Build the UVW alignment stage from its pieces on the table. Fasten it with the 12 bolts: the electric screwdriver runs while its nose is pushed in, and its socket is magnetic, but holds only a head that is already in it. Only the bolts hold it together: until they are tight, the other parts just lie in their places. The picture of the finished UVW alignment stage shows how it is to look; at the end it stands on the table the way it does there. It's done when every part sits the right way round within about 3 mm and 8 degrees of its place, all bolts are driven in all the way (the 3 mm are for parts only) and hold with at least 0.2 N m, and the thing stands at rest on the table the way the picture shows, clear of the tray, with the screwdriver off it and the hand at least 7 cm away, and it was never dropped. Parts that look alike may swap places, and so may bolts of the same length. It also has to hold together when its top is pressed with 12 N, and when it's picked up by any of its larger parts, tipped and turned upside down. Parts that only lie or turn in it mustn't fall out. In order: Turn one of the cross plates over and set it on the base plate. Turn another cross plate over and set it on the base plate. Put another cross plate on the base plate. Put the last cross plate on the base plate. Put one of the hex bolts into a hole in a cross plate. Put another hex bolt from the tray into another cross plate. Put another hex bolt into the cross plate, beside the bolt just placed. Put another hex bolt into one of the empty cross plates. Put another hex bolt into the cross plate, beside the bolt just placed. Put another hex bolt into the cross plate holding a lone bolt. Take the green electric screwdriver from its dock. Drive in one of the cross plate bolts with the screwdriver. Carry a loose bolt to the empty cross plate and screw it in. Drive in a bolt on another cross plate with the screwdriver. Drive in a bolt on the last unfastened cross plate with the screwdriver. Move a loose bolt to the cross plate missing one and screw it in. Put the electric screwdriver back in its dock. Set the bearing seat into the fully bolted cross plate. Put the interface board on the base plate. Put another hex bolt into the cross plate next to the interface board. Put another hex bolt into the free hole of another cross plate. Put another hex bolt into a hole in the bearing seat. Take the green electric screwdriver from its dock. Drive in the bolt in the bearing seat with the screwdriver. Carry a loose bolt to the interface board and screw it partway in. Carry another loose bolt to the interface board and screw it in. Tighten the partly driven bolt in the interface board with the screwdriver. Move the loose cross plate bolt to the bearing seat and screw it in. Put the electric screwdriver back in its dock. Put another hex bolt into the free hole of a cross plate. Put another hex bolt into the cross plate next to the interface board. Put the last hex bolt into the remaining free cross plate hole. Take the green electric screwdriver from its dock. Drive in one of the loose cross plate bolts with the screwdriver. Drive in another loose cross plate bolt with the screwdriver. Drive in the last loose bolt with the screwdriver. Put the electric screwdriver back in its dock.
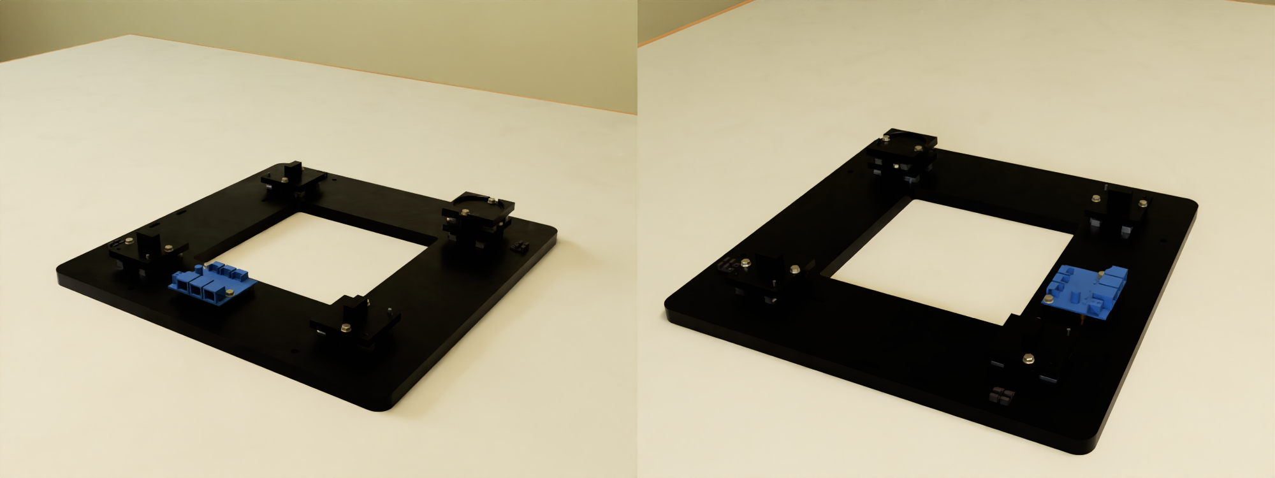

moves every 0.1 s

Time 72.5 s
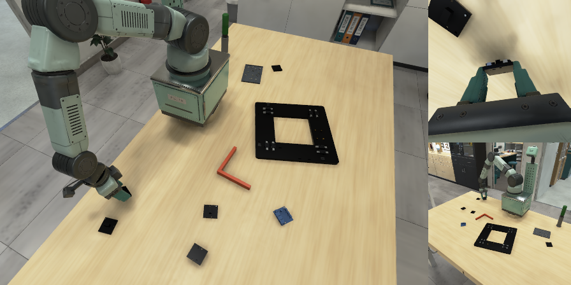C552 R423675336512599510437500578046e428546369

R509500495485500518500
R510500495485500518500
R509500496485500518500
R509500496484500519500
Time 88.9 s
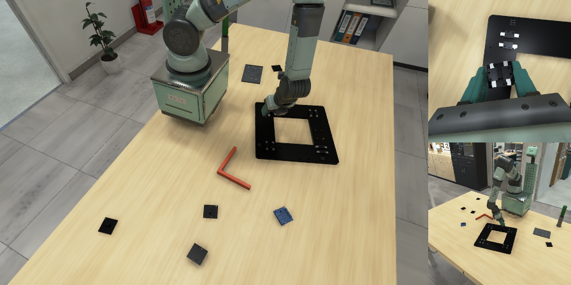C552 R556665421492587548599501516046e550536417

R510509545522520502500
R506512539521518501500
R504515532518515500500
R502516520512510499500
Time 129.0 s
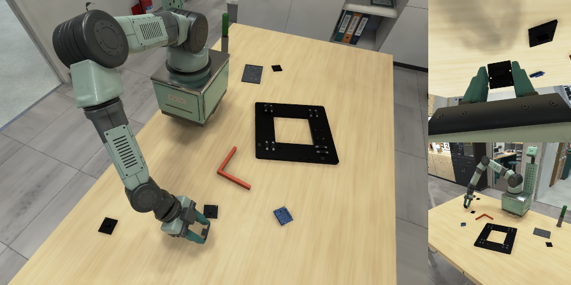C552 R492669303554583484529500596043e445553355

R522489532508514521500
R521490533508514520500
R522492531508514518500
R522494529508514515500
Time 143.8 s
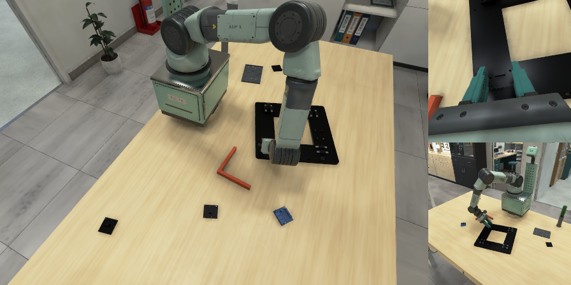C552 R554677388507570571599500489043e546561381

R500502500500500500511
hold
hold
R500499500
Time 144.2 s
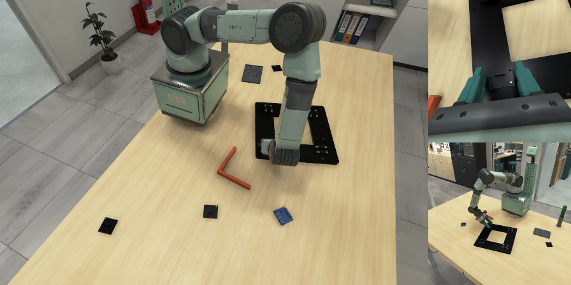C552 R554677388507570571599500489054e546562380

R501493500
R499486498499500500500e500488506
R491478489496500500500
R482473480493500500500
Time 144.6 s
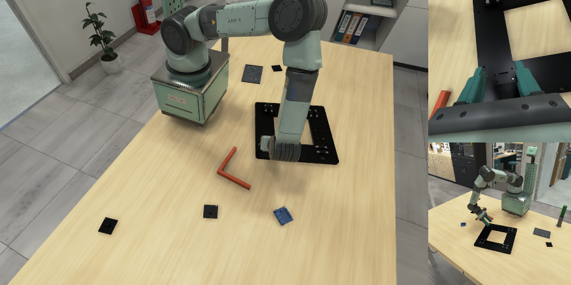C552 R551670385507573568599500489054e545556382

R474476470491499501500
R470484464489499501474
R468489461488499501500
R469493464488499502500e490488498
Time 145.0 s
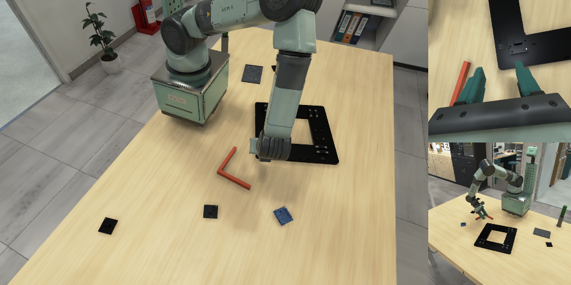C552 R538663370506583555600500490047e539546382

R468496462487499502500
R469498463487499501500
R469500462487499501500
R468501461487500501500e490497491
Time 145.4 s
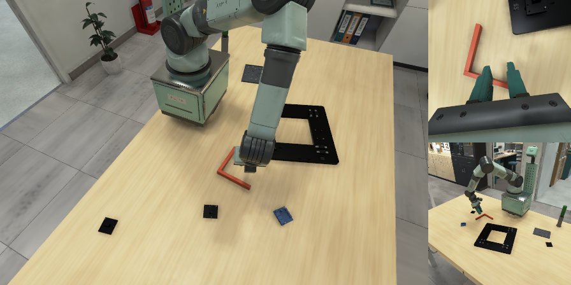C552 R524663354503592538600500491028e534543379

R467502462487500501500
R467503463487499501500
R467504461487499501500
R469505461487499501500
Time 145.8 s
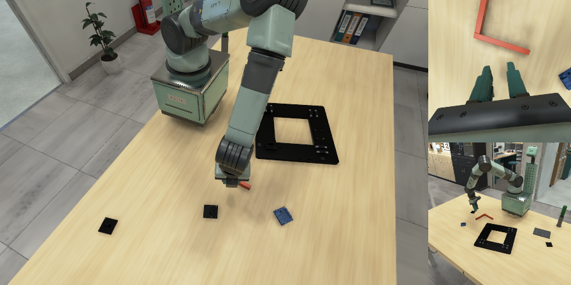C552 R510664338502598521600500492028e528542374

R469509462487499501500
R469512463487500501500
R472516468489500501500e485510482
R480517476491499501500
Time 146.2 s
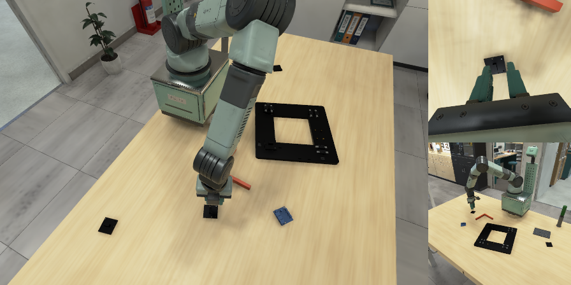C552 R498670324500600504600500493028e521545366

R488516486494499500500
R495512494497500500500
R498506498
hold
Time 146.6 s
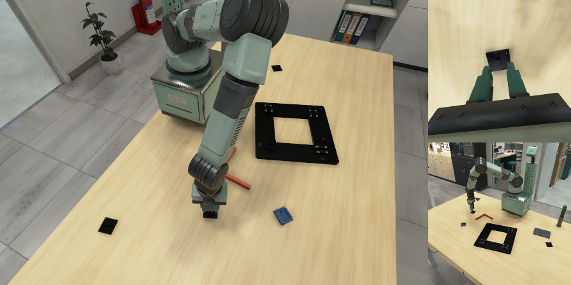C552 R495674321500600500600500493028e518548362

R500500500
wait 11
R500501500
R499506500
R499514499
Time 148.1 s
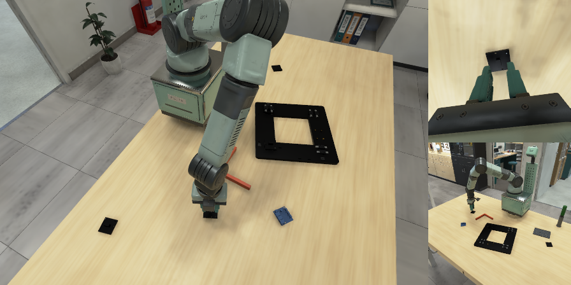C552 R495675321500600500600500493028e517549362

R499516499
R500514500
R500510500
R500507500
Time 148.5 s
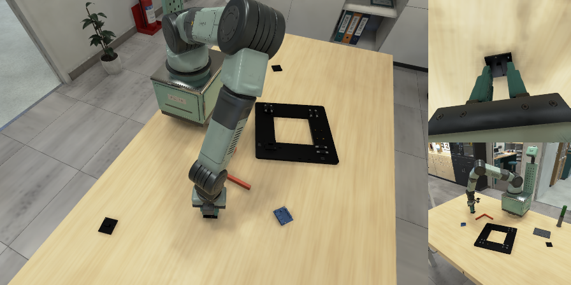C552 R495681321500600500600500493028e517553359

R500504500
hold
hold
R500500500500500500472
hold
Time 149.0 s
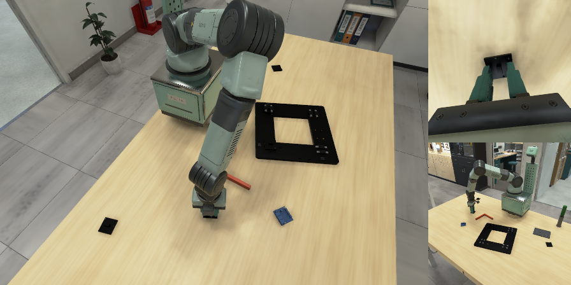C552 R495682321500600500600500493028e516554359

hold
hold
hold
hold
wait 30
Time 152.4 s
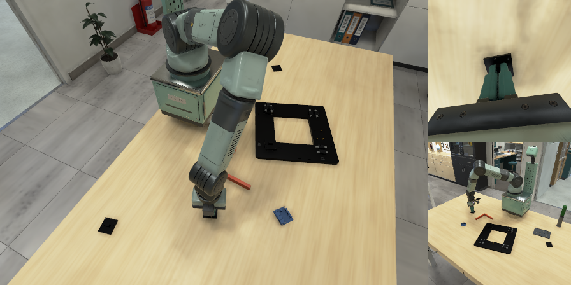C552 R495682321500600500600500493007e516554359

R500496500
R500489500
R505481503
R515473509
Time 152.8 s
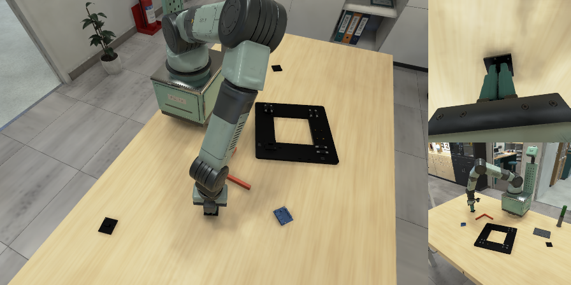C552 R497676322500600500600500493007e517550361

R526472515
R537476521e527480532
R541483524500501500500
R544486525500501500500
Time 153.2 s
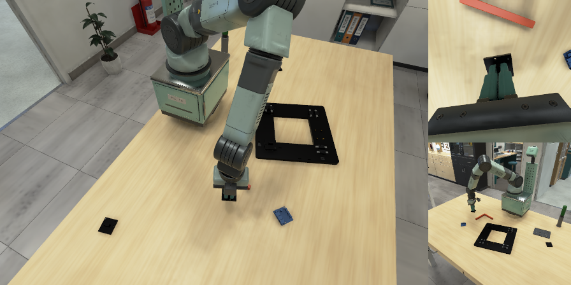C552 R512667331500600500600500492007e527542373

R544489525
R545492524
R546493525
R546494526
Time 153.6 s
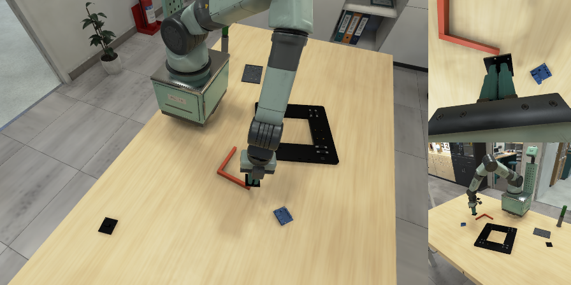C552 R532663341500600500600500492007e537538387

R546496528500501500500
R545498527e523504535
R544499526
R544499525
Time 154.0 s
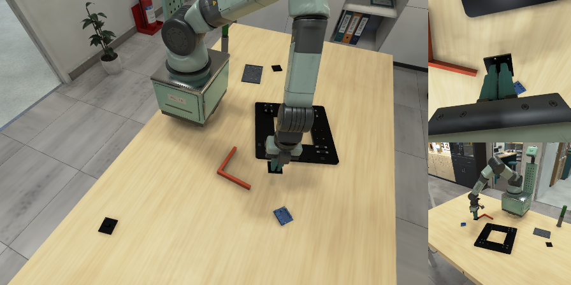C552 R551662352499600500600501491007e547539401

R544500526
R543501526501501500500
R545503527
R546503527
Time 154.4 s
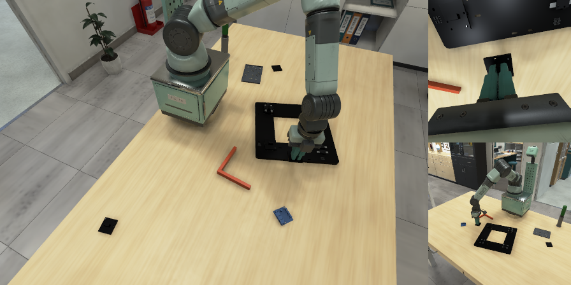C552 R571663363499600500600501490007e553543413

R546504527
R547505527
R545509527e514521526
R543512527
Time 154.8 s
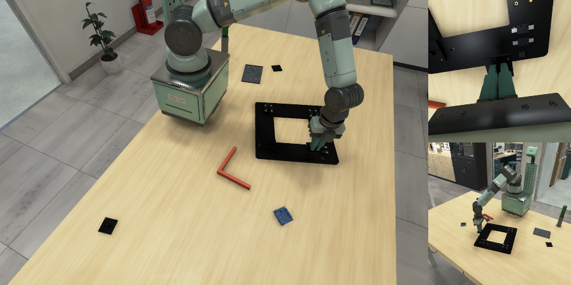C552 R590666374499600500600501491007e559550424

R538515523500501500500
R533518518
R522518512
R510516505
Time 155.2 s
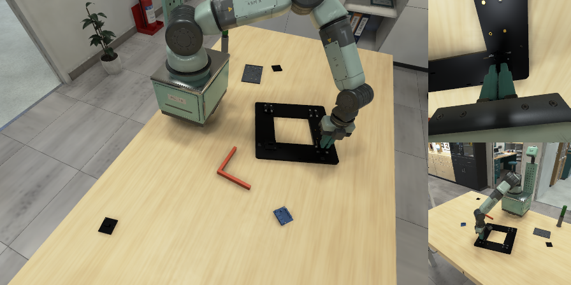C552 R602673381499600500599501490007e564561429

R502510500
R500505499
hold
hold
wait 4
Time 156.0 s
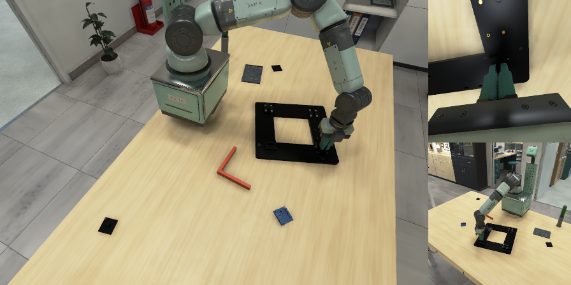C552 R602675381499600500599501490007e565563429

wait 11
R500501500
R501503500
R501504500
hold
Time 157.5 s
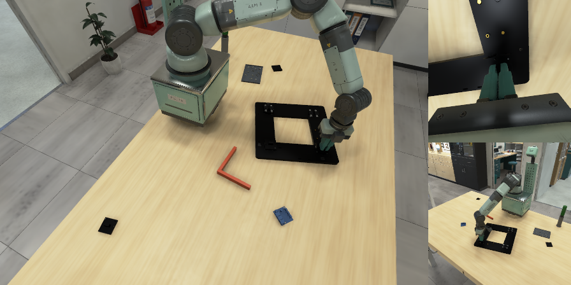C552 R603676381499600500599501490007e565564428

R500502500
R500503500
R500504500
hold
R500502500
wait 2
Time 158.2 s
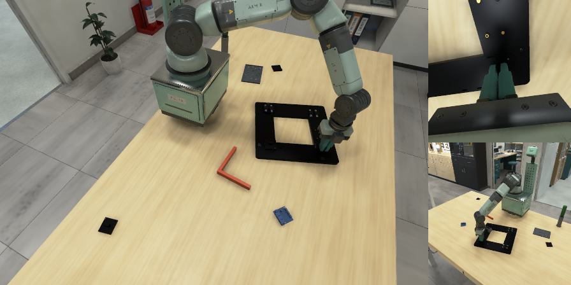C552 R603677381499600500599501490007e565564428

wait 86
R500502500500500500514
R500502500500500500512
hold
hold
R500498500
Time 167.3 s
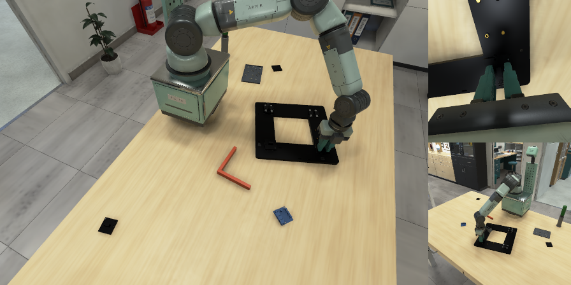C552 R603678381499600500599501490019e565565428

R500492500
R498485497500499500509
R486479488500496500500
R473478478500493500500
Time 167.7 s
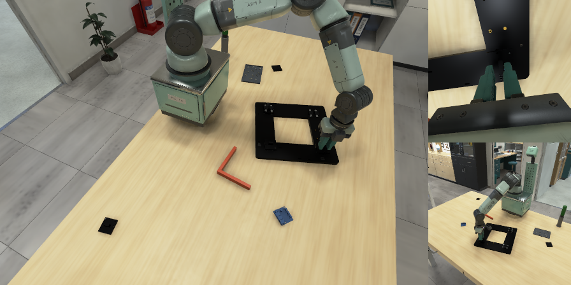C552 R600672378499600500600501492019e563560427

R463482472500490500500
R459489470500489500500e489479478
R456492468500489500500
R457494471500489500500
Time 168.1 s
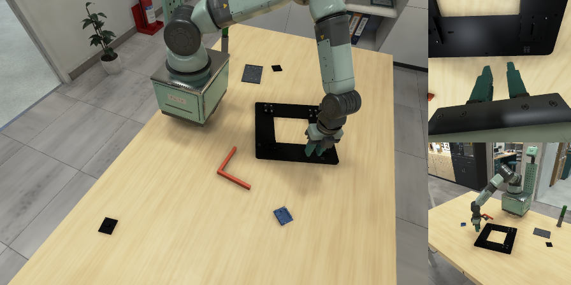C552 R583666366500600500600500508028e558550418

R454494470500489501500
R453495471500489501500
R452495471500489500500
R453495474500489500500
